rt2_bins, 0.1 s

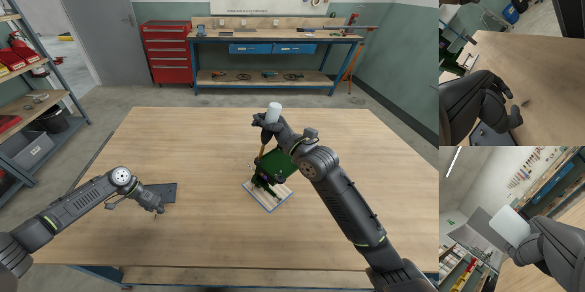R 559 -105 375, 34 94 5, 94 -34 3, 0, tips 15 42 99, 17 45 104, 4 36 100, -11 40 102, -24 63 92. L 439 249 23, 1 0 -100, 22 98 0, 6, tips 15 -26 91, 15 -53 92, 6 -36 62, -8 -34 55, -18 -33 50. Base. Camera 136 1 670, 72 0 -69, 0 -100 0

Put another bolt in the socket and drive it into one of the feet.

0 128 129 128 128 128 128 255 128 127 129 128 128 129 128 128 128 127 129 129 128 127 128 128 128 128 128 128 128 234 128 128 128 128 128 128 128 128 128 128 128 128 128 128 128 128 128 128
